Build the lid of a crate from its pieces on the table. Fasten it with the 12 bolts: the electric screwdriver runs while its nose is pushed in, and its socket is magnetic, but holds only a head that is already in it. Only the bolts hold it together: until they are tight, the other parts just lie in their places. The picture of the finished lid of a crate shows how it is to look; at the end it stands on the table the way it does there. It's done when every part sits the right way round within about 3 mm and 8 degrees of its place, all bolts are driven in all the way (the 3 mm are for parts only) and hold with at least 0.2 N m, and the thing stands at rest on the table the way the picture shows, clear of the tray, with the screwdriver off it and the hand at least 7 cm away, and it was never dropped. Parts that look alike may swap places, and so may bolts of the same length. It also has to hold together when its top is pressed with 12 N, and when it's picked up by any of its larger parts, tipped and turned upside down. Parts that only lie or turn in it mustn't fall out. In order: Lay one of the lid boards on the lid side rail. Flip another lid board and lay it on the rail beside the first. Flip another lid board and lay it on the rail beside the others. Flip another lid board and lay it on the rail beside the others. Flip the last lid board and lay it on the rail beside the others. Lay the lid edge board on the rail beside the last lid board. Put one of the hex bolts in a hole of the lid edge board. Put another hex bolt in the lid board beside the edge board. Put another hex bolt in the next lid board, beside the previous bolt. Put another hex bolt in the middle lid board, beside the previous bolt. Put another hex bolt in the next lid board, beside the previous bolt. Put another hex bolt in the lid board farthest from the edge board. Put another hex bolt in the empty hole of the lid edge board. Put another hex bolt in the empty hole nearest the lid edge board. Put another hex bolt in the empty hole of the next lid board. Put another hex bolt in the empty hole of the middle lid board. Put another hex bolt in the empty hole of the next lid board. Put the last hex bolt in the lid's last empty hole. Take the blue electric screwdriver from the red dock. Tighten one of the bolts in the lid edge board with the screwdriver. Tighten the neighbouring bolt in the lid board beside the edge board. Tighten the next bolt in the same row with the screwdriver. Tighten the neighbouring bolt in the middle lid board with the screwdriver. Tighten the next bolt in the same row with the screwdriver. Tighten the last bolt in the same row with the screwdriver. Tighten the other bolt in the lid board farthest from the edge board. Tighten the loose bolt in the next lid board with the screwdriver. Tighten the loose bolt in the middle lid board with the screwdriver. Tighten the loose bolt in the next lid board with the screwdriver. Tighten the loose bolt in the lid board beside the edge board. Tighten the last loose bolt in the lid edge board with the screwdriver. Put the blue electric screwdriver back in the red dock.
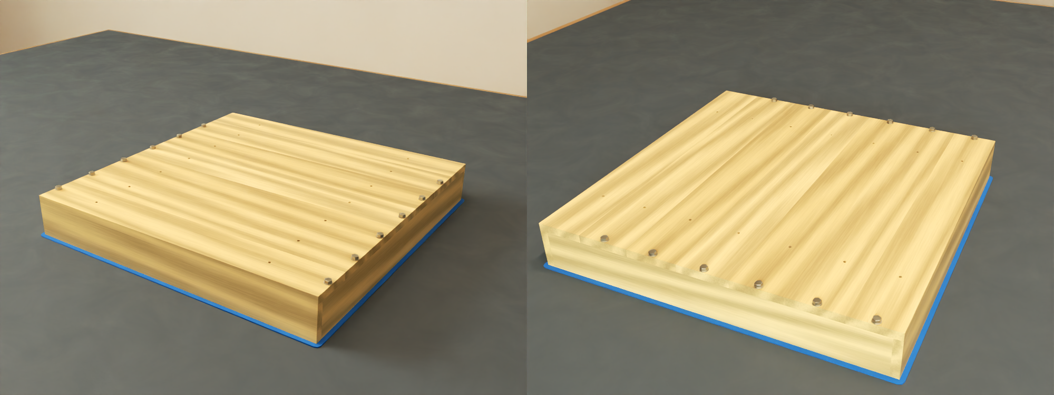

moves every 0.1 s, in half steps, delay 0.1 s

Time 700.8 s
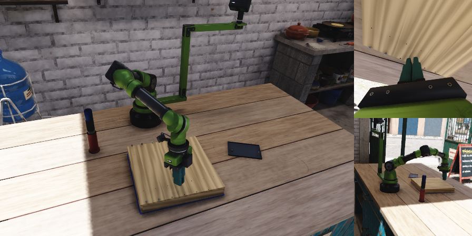C533 R509665405508599487563505578006e451593468

R484508470500512491500e486524491
R492508486501506497500
hold
hold
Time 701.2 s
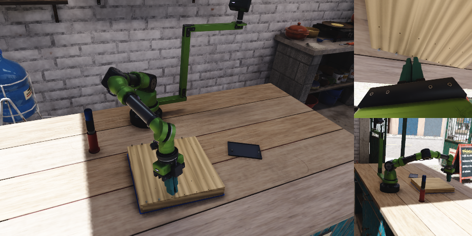C533 R504667398514598486571500570006e448598466

hold
hold
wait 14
R497502504
R495506507
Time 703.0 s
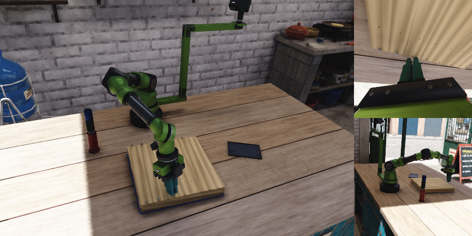C533 R504667398514598486571500570006e448598466

R493512508
R492514506
R495514503
R498512501
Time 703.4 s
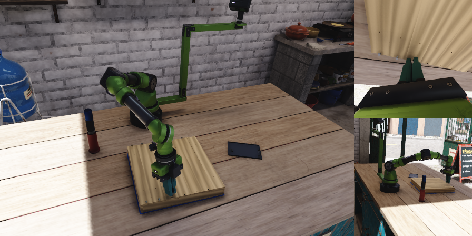C533 R503670400514598486571500570006e446598467

R501510502
R500504504
R497502504
R498500496
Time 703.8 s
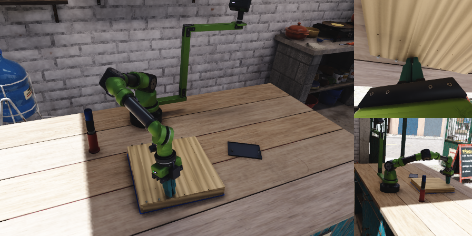C533 R502671400514598486571500570006e446599466

hold
R503502501
hold
R496502502
